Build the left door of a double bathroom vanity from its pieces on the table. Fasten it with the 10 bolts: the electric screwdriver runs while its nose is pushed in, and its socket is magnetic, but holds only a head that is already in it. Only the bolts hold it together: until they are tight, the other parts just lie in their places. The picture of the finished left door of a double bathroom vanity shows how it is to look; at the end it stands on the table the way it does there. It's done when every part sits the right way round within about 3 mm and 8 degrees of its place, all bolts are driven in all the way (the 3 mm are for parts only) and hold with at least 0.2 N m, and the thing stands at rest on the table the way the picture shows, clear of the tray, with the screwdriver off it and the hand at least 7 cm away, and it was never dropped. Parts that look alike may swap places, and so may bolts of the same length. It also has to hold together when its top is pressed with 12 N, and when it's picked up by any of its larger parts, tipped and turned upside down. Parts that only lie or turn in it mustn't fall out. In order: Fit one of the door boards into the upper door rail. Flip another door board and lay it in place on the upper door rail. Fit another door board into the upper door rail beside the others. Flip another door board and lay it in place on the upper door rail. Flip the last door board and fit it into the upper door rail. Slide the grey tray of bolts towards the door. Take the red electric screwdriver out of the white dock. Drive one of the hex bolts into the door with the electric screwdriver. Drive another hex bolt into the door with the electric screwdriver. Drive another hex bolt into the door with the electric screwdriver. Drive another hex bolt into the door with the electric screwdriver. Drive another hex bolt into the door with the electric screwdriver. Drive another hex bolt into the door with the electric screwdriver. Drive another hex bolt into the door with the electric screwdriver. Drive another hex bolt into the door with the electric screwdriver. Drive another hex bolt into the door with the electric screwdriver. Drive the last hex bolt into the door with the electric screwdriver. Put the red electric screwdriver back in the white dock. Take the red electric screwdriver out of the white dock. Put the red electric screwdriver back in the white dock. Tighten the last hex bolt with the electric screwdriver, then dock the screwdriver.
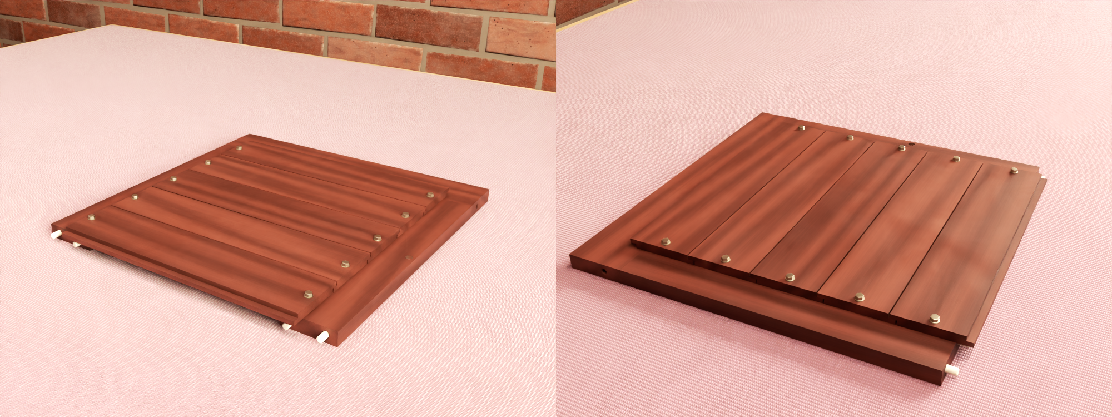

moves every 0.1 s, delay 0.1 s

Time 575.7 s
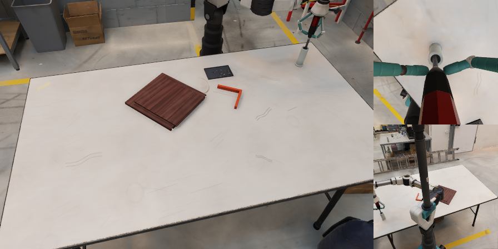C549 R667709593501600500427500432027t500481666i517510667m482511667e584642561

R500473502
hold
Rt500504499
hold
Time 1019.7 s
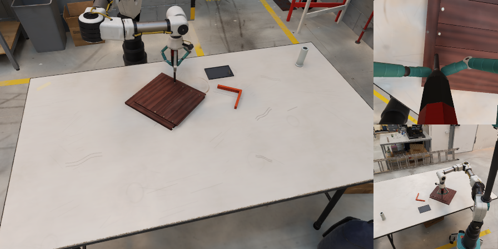C549 R484728545496600501414497449017t500486666i514508667m486508667e406646511

R499500501i482494489
hold
hold
Ri481494488
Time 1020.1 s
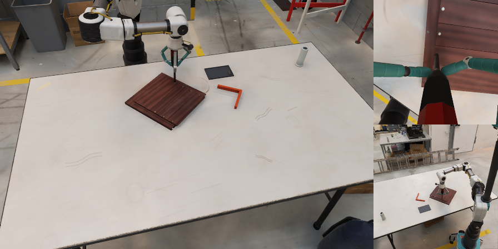C549 R484729545496600501414497449017t500486666i514508667m487508666e406646511

hold
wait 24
R499501502
R500503502
R500505502
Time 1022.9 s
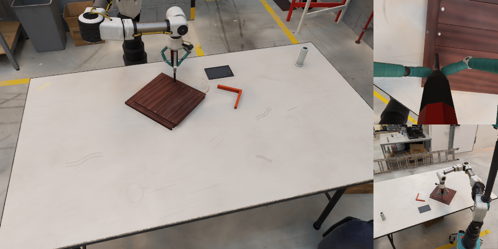C549 R484729545496600501414497449017t500486666i514508667m487508666e406647511

R499506502i482494489m519495488
R499506502
hold
Rt500505497
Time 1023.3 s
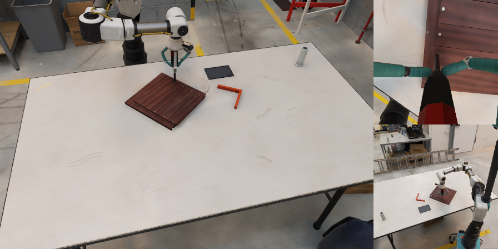C549 R485730545496600501414497449017t500487666i514508666m487509666e406647511

R499504501
hold
Ri481494488
hold
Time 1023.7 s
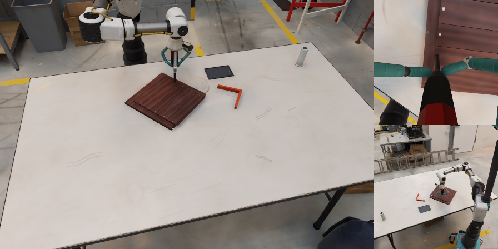C549 R485730545496600501414497449017t500487666i514508666m487509666e407647511

hold
Ri482495489
R499504501
Ri481494488
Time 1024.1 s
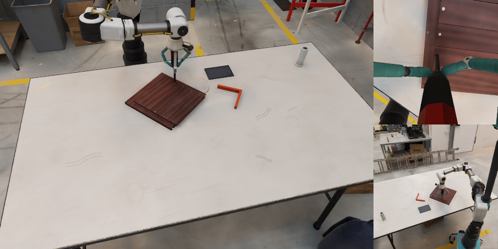C549 R485730545496600501414497449017t500487666i514508666m487509666e407647511

hold
hold
hold
hold
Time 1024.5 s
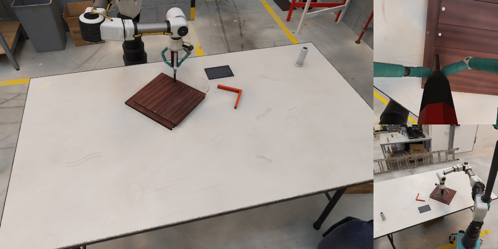C549 R485730545496600501414497449017t500487666i514508666m487509666e407647511

Ri481494489
R499504501
hold
hold
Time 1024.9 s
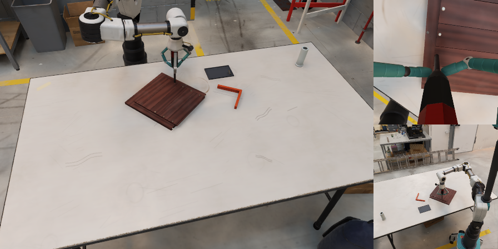C549 R485730545496600501414497449017t500487666i514508666m487509666e407647511

hold
hold
hold
hold
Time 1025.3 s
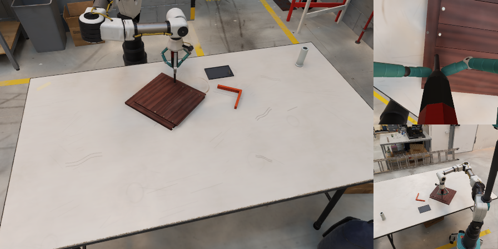C549 R485730545496600501414497449017t500487666i514508666m487509666e407647511

hold
hold
hold
hold
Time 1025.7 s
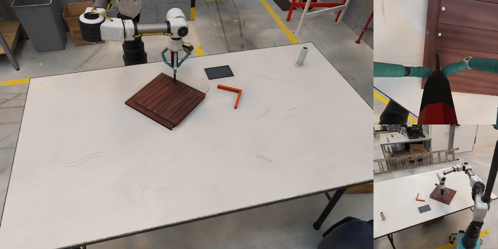C549 R485731545496600501414497449017t500487666i514508666m487509666e407647511

hold
hold
R499503501
R499504501
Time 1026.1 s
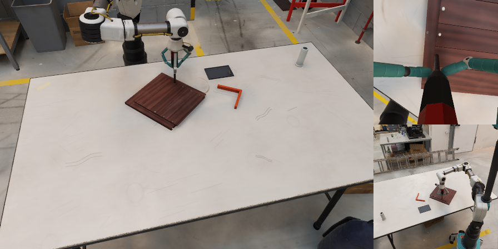C549 R485731545496600501414497449017t500487666i514508666m487509666e407647511

R499505501
Ri481494488
R499505501
hold
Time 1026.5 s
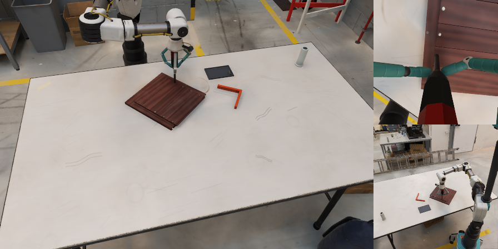C549 R485731545496600501414497449017t500487666i514508666m487509666e407647511

hold
hold
hold
Rm518495489
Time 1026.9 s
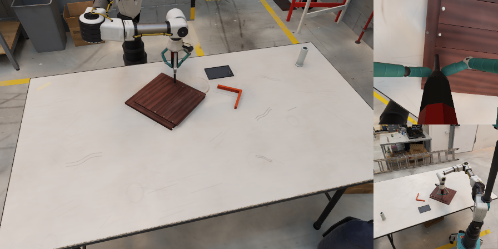C549 R485731545496600501414497449017t500487666i514508666m487509666e407647511

hold
R499505501
hold
hold
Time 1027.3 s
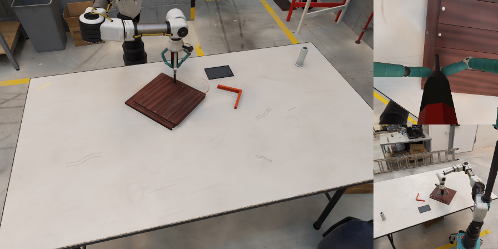C549 R485731545496600501414497449017t500487666i514508666m487509666e407647511

Ri481495489
R498505503i480505490m509482490
Rt500504498i483511492m502478491
Rt500513494i487503494m504477493
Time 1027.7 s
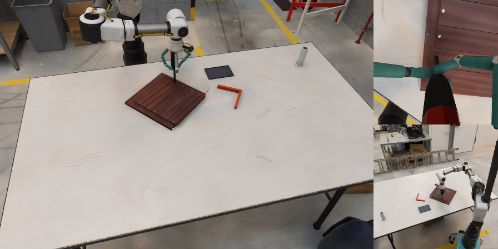C549 R485731545497600500415497448015t500489665i509495664m501520664e407647511

Rt500511495i488503495m503478494
Rt500510496i489504496m502479495
Rt500507497i491506497m499480496
Rt500505499i494507499m496482498
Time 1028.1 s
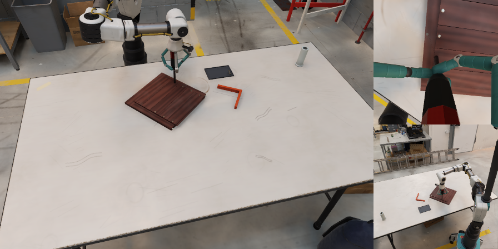C549 R485731545497600500414497448015t500490666i510495665m500520666e407647511

Rt500503499i496508500m494483499
Rt500502499i497509500m493484499
Rt500502500i497509501m493485500
Rt500502500i497509501
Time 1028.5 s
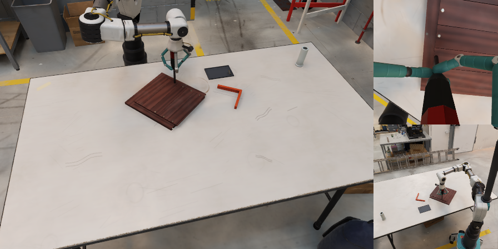C549 R485731545497600500414497449015t500489667i511495666m498520667e407647511

Rt500501500i498509501m494486500
Rm495487499
hold
Rt500503498i495503498m498488498
